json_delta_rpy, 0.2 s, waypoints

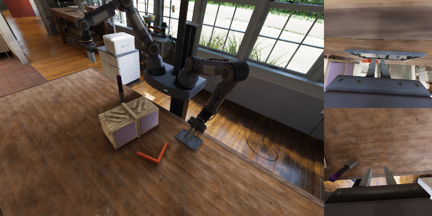R 452 -399 291, 0 0 -100, 0 -100 0, 36. L 361 387 26, 86 -11 -50, 13 99 1, 13. Base. Camera 900 605 725, -59 -47 -65, -65 76 5

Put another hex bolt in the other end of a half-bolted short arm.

{"right": {"position": {"x": 0.0, "y": -0.1, "z": 0.0}, "rotation": {"roll": -0.1, "pitch": 0.0, "yaw": 0.0}}, "left": {"position": {"x": 6.2, "y": 0.3, "z": -8.1}, "rotation": {"roll": 0.1, "pitch": 0.0, "yaw": 0.6}}, "base": {"forward": 0.0, "left": -0.7, "turn_left": 0.0}}
